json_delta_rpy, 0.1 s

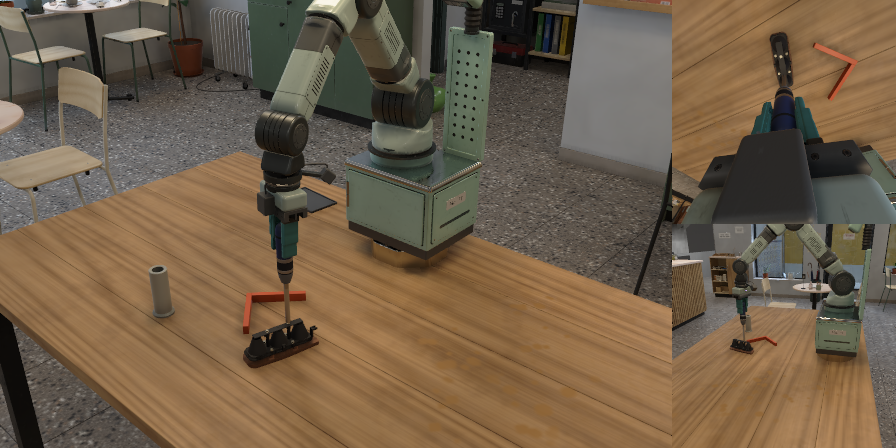R 487 78 233, 3 -1 -100, -24 -97 0, 31. Camera 1294 986 883, -65 -62 -45, -69 73 -1

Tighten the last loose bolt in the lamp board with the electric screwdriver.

{"arm": {"position": {"x": 0.0, "y": 0.1, "z": -1.2}, "grip": 0.00}}
